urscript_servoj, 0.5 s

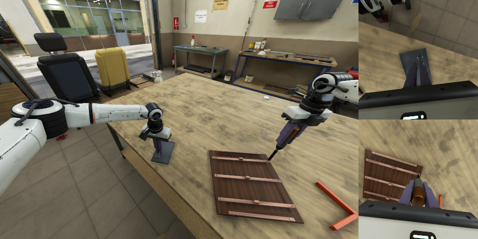R joints 98 41 -104 58 -80 87 1, 591 -366 934, 0 0 -100, 25 -97 0, 30. L joints 85 34 -104 81 -92 73 -137, 524 198 797, 0 0 -100, 9 100 0, 9. Torso joints 352. Base. Camera 155 17 1333, 77 15 -62, 20 -98 0
servoj([1.7177, 0.7083, -1.8120, 1.0046, -1.4022, 1.5102, 0.0247]) # right
rq_move(195) # right
servoj([1.4773, 0.5855, -1.8153, 1.4076, -1.6013, 1.2670, -2.3974]) # left
rq_move(237) # left
set_torso([0.352])
set_base([0.000, 0.000, 0.0000])

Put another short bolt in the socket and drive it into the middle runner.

servoj([1.7084, 0.7110, -1.8127, 1.0083, -1.4043, 1.5013, 0.0263]) # right
rq_move(254) # right
servoj([1.4551, 0.5854, -1.8233, 1.4054, -1.6168, 1.2440, -2.4114]) # left
rq_move(236) # left
set_base([0.000, 0.000, 0.0003])
